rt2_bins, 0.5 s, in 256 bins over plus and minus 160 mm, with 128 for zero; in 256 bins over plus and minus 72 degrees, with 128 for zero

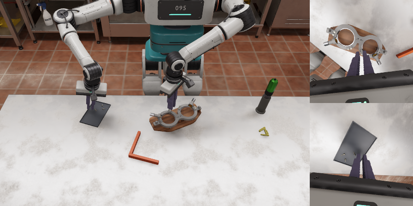R 409 -430 38, -13 -23 -96, 8 -97 22, 8. L 455 -44 89, 0 0 -100, 80 -60 0, 11. Base. Camera 1245 -138 984, -67 2 -74, 2 100 0

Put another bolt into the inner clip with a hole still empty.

0 129 133 127 142 111 63 237 128 128 128 128 128 128 227 128 128 128
